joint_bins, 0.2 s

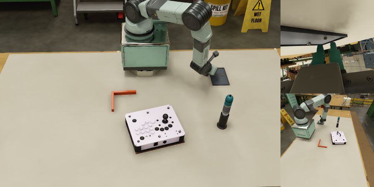R joints -41 67 16 118 98 38 -9, 75 394 34, -57 54 -62, -69 -72 0, 15. Camera 1419 -57 1168, -71 2 -70, 2 100 0

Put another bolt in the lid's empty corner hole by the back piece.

127 130 127 126 126 129 129 34
